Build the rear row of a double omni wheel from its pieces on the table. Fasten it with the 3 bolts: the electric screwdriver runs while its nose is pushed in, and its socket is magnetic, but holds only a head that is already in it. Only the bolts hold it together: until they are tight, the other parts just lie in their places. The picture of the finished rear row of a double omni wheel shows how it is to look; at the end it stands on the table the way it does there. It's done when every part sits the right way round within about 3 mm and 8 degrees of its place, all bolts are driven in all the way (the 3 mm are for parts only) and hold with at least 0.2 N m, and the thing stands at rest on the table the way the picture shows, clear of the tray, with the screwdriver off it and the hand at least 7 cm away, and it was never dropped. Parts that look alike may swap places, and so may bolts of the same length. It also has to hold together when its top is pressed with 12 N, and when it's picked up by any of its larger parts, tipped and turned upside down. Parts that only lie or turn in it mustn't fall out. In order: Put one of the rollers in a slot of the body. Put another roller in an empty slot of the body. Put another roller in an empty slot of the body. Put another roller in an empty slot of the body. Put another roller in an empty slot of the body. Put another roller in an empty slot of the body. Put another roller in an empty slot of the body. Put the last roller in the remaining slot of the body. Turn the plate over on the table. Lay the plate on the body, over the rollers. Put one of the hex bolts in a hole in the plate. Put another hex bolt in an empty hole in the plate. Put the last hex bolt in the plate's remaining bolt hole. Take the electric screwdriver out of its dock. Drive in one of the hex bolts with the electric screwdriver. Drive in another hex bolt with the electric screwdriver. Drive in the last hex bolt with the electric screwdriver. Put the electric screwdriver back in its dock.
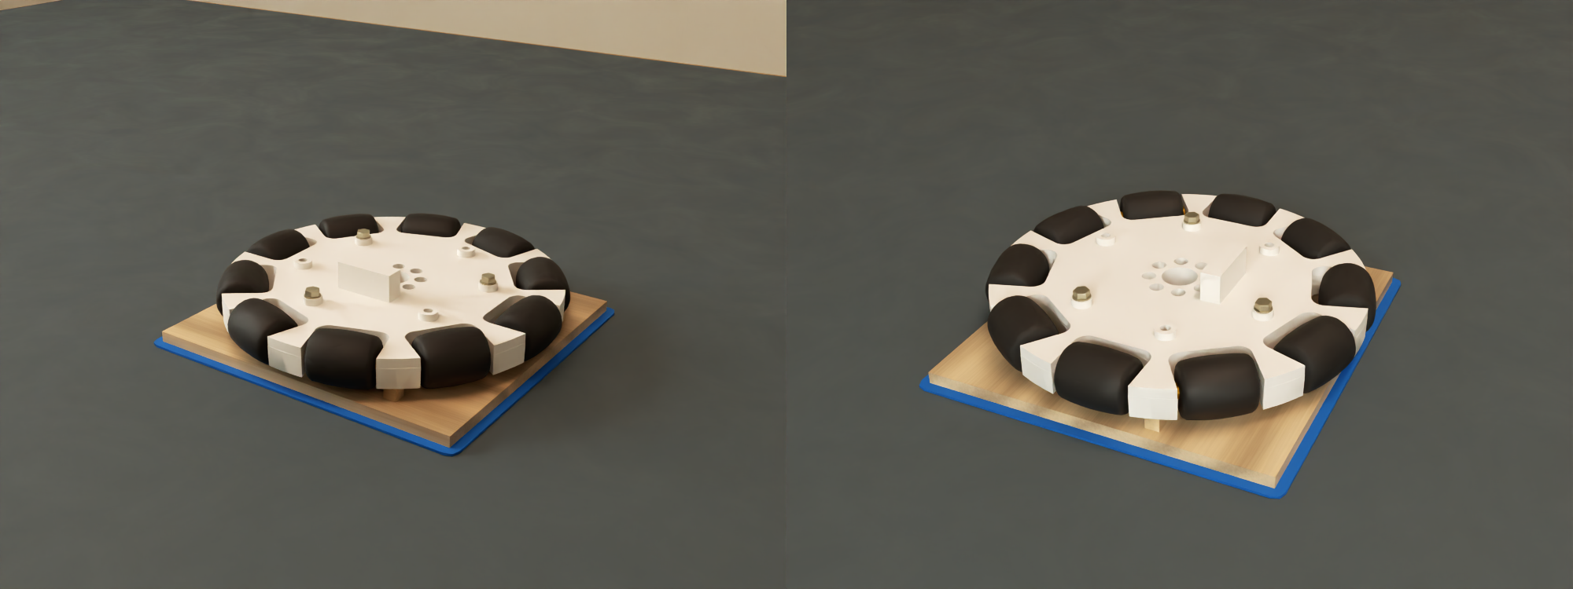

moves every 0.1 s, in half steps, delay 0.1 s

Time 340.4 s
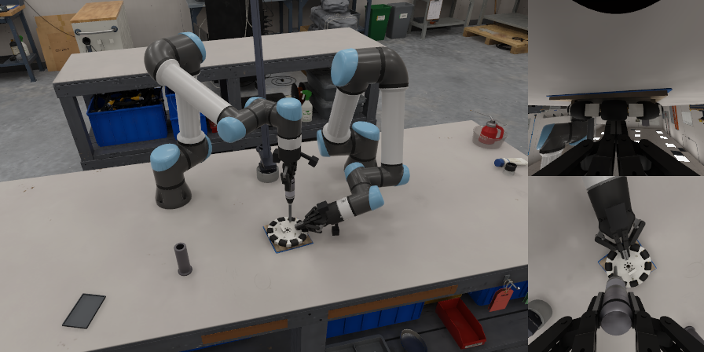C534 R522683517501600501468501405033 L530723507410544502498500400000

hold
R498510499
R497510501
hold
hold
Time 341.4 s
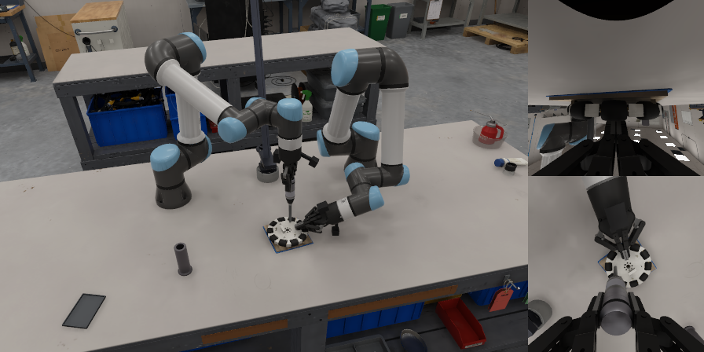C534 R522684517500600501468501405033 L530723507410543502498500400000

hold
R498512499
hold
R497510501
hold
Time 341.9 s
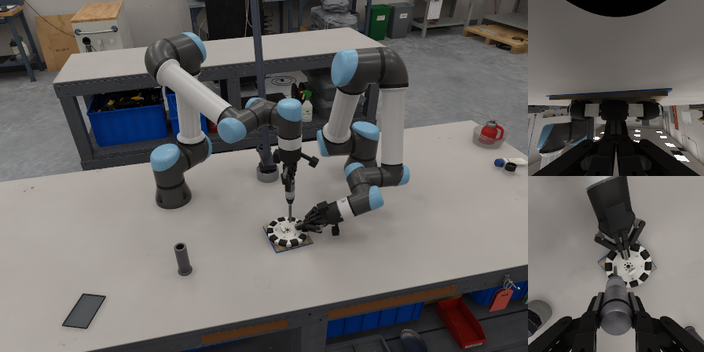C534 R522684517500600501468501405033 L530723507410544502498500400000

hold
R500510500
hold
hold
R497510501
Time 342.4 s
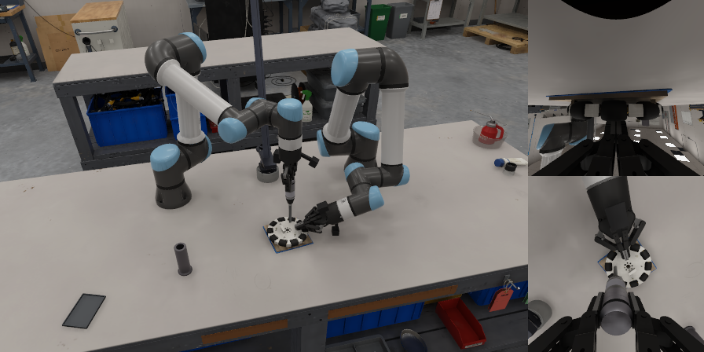C534 R522684517500600501468501405033 L530723507410543502498500400000

hold
hold
hold
R498510499
hold
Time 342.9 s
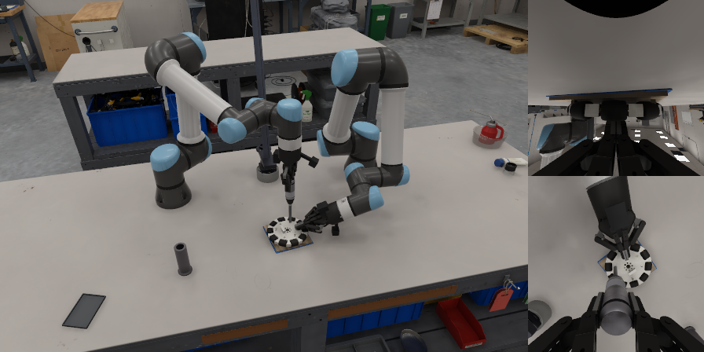C534 R522684517500600501468501405033 L530723507410543502498500400000

hold
R497510501
hold
hold
hold
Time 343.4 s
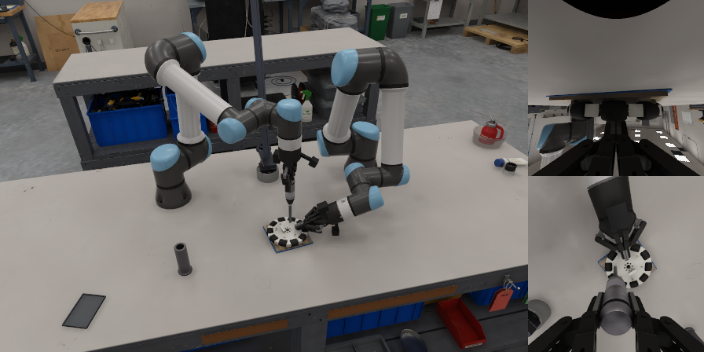C534 R522684517500600501468501405033 L530723507410543502498500400000

hold
hold
hold
hold
hold
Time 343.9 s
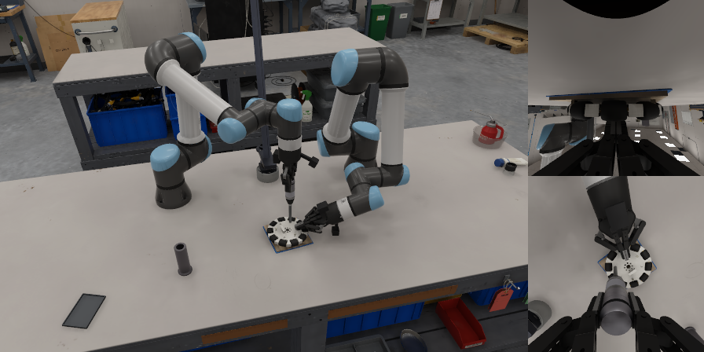C534 R522684517500600501468501405033 L530723507410543502498500400000

hold
hold
hold
hold
hold
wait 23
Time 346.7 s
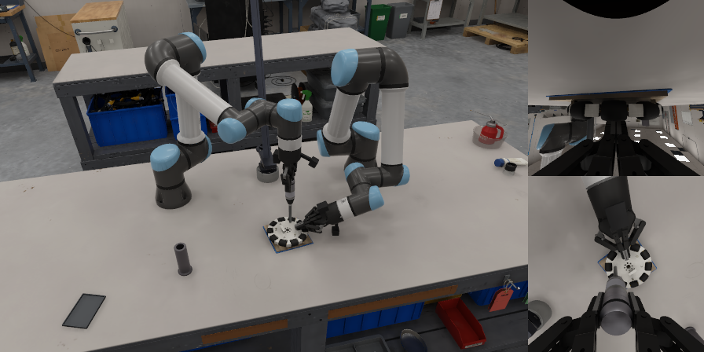C534 R522684517500600501468501405033 L530723507410543502498500400000

hold
hold
hold
hold
hold
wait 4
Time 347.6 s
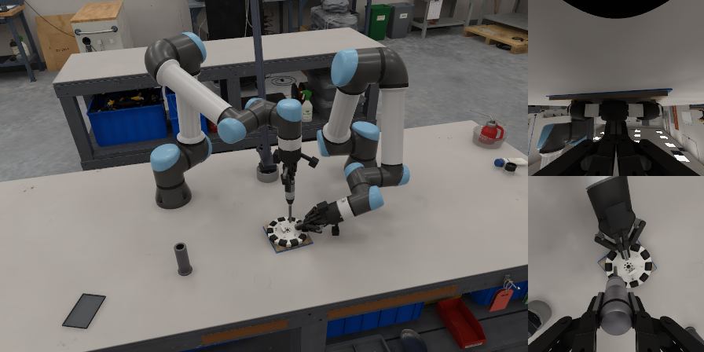C534 R522684517500600501468501405033 L530723507410543502498500400000

hold
hold
R499494502
R494478499
R472470485
R449468469
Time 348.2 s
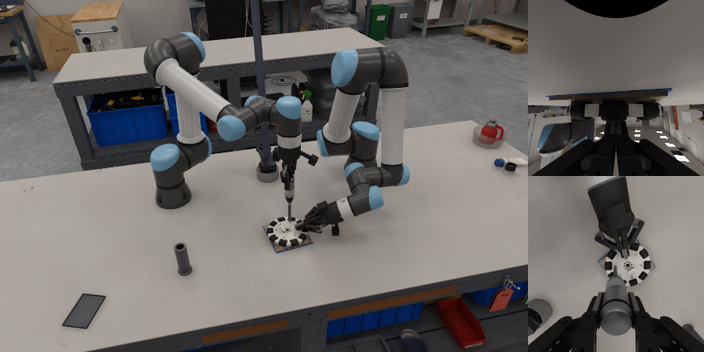C534 R521681517500600500468500405033 L530723507410543502498500400000

R440482464
R442498465
R456504473
R474498482
R487498490
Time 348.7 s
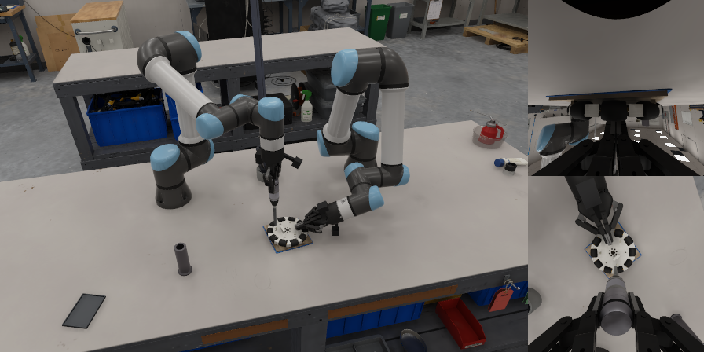C534 R507679508500600501468501405033 L530723507410543502498500400000

hold
hold
hold
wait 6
R508502498
R515508498
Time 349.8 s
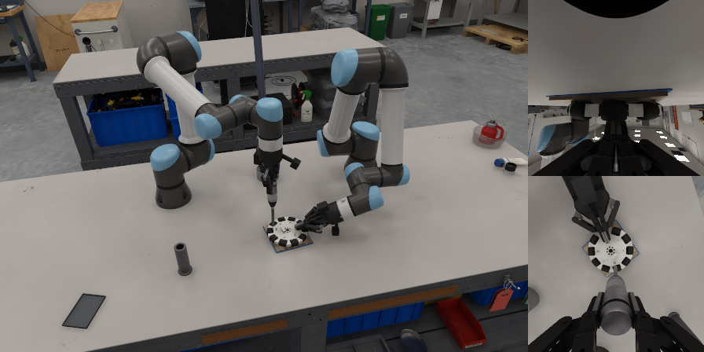C534 R506679508500600501467500405033 L530723507410543502498500400000

R513512498
R505510499
R500510500
R500510500
R500512500
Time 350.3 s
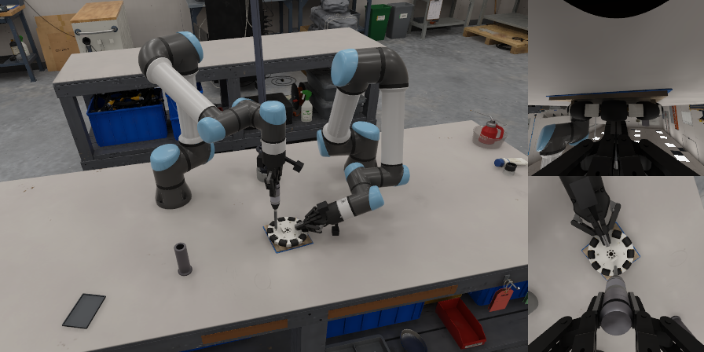C534 R509681507500600501468500405033 L530723507410543502498500400000

hold
hold
R497508501
R498510499
R500508500
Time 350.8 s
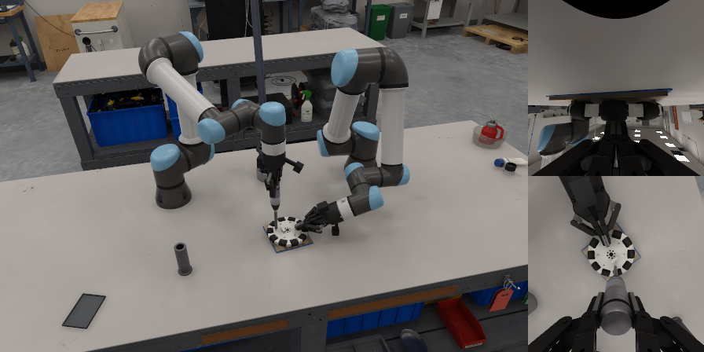C534 R509682507500600501468501405033 L530723507410543502498500400000

R500508500
hold
R500510500
hold
hold
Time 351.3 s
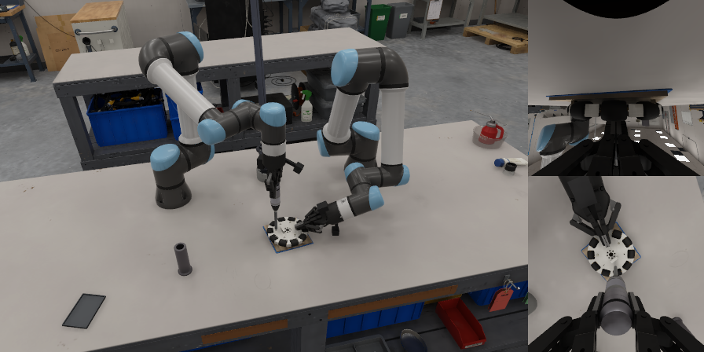C534 R509683507500600501468501405033 L530723507410543502498500400000

hold
R497510501
hold
hold
R500510500
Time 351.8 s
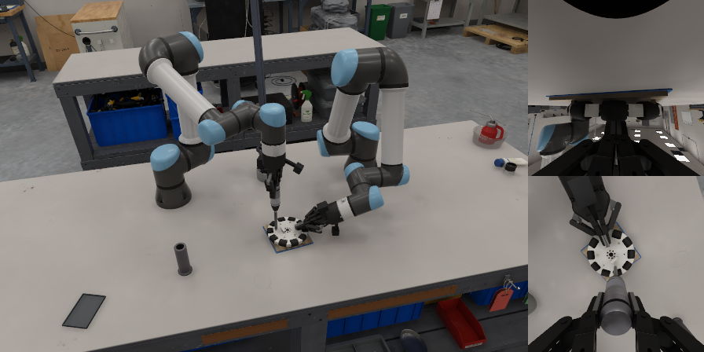C534 R509683507500600500468500405033 L530723507410543502498500400000

hold
hold
hold
R497510501
hold
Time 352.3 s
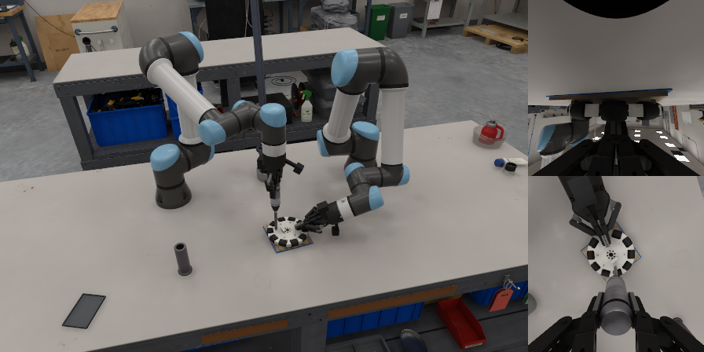C534 R509683507500600501468500405033 L530723507410543502498500400000

hold
R500510500
hold
hold
R497510501
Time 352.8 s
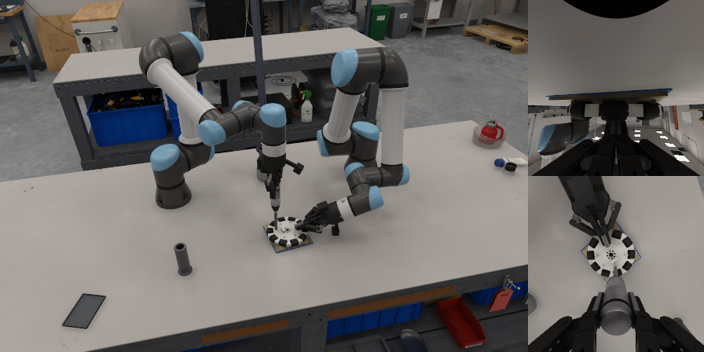C534 R509683507500600501468501405033 L530723507410543502498500400000

hold
hold
hold
R500510500
hold
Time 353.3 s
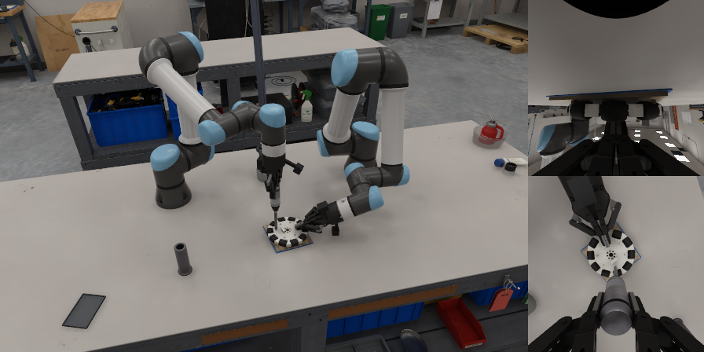C534 R509684507500600501468501405033 L530723507410543502498500400000

R497512501
R497510501
hold
hold
hold
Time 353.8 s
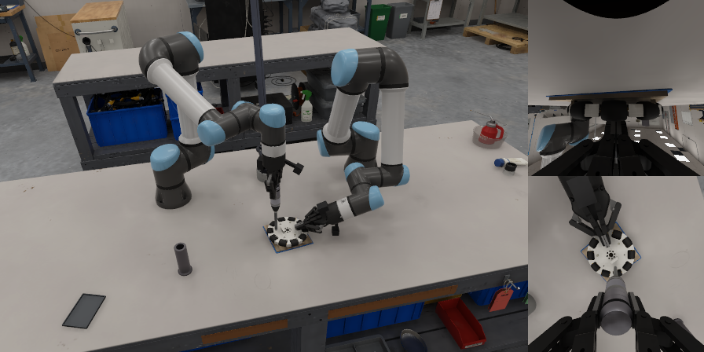C534 R509684507500600500468501405033 L530723507410543502498500400000

R497512501
hold
R497510501
hold
hold
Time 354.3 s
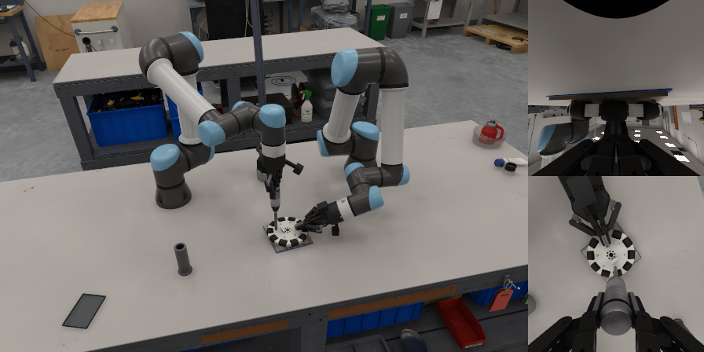C534 R509684507500600501468501405033 L530723507410543502498500400000

R497512501
hold
hold
R499510502
hold
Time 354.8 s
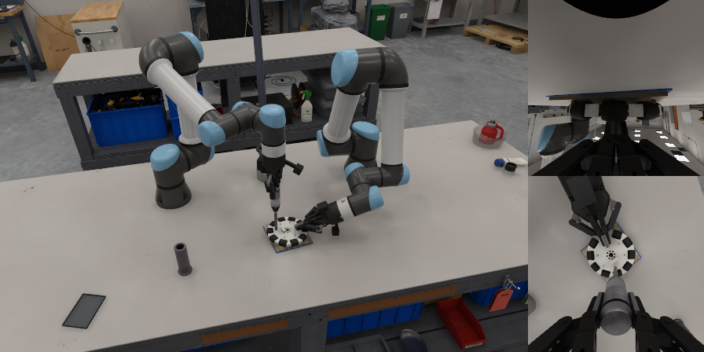C534 R509684507500600501468501405033 L530723507410543502498500400000

hold
R497510501
R498510499
hold
R497512501
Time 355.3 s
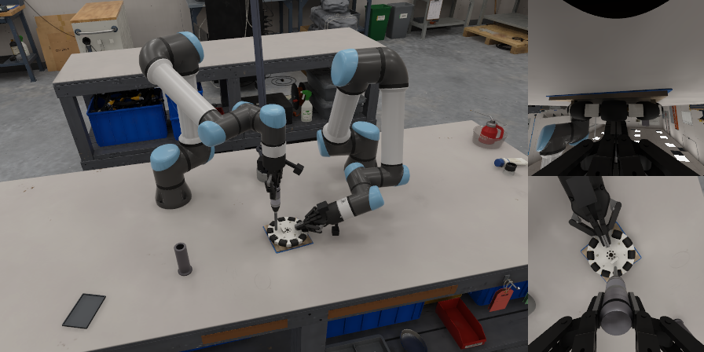C534 R509684507500600501468501405033 L530723507410543502498500400000

hold
R497510501
hold
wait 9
R497504501
R497488501
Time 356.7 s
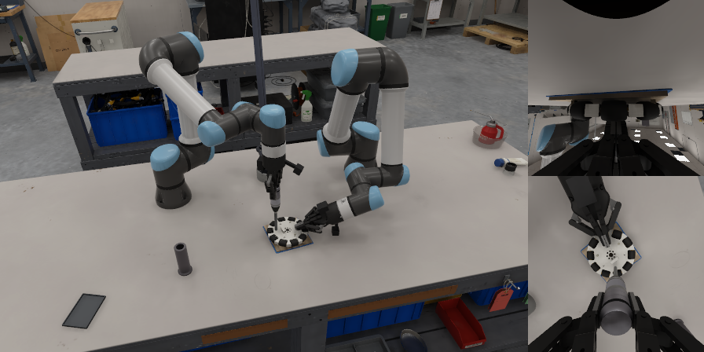C534 R509684507500600501468501405033 L530723507410543502498500400000

R507474497
R530466485
R552466476
R557484471
R551500475
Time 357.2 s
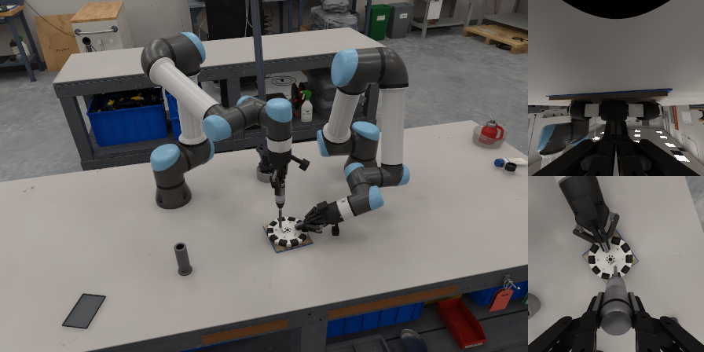C534 R515678504499600500467500405033 L530723507410543502498500400000

R539504479
R523502486
R511500493
hold
hold
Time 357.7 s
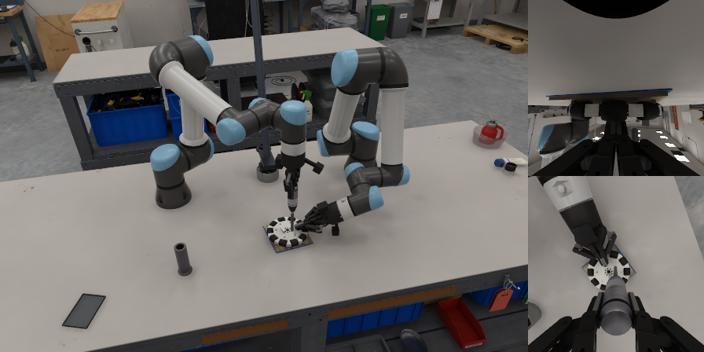C534 R524679500499600501467501405033 L530723507410543502498500400000

hold
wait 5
R505502499
R514506497
R515512495
R507512497
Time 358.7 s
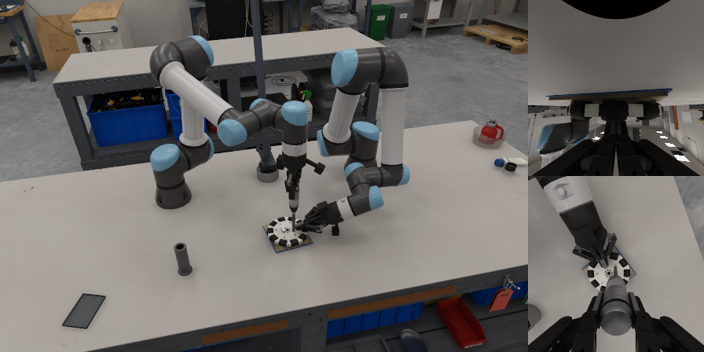C534 R524679499500600501467500405033 L530723507410543502498500400000

R501512498
R500510500
R500510500
R499512502
hold
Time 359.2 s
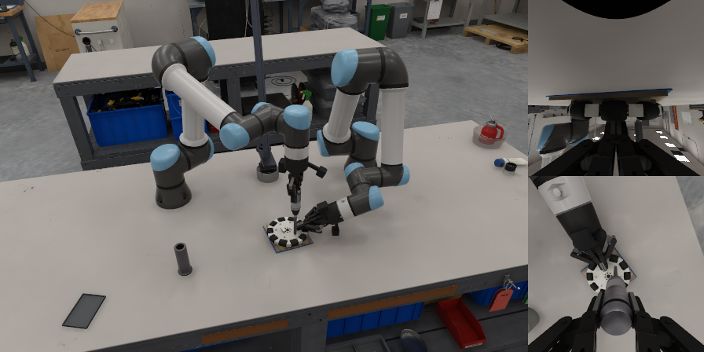C534 R526682499500600501468500405033 L530723507410543502498500400000

R500508500
R500510500
hold
R499510502
hold
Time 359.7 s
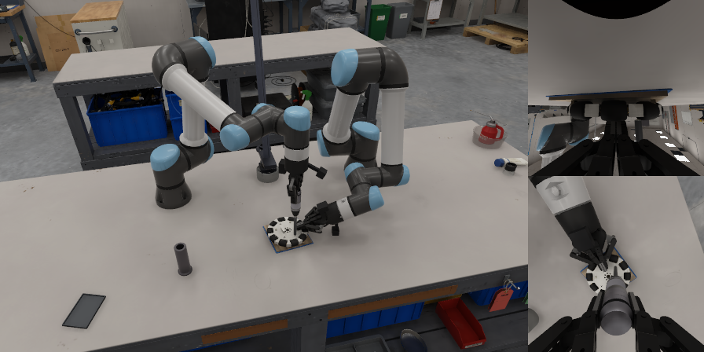C534 R526683499500600501467501405033 L530723507410543502498500400000

R500510500
hold
R497510501
hold
hold
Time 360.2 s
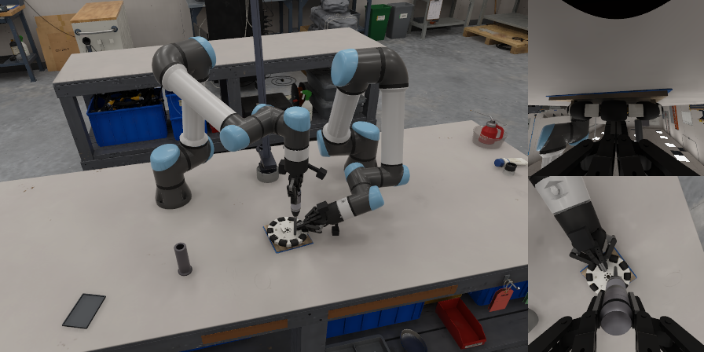C534 R526683499500600501468501405033 L530723507410543502498500400000

R500510500
hold
R499510502
hold
hold
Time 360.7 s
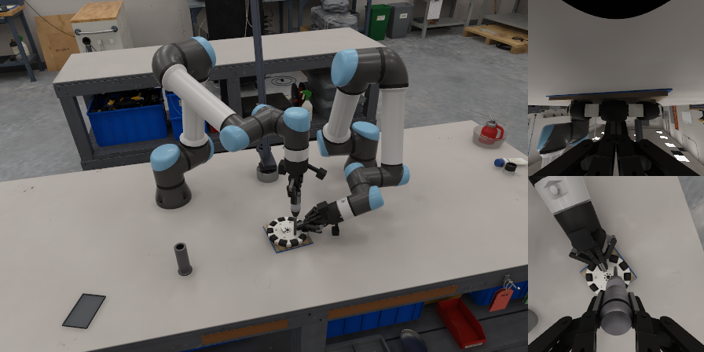C534 R526683499500600501468500405033 L530723507410544502498500400000

R500512500
hold
hold
R497510501
hold
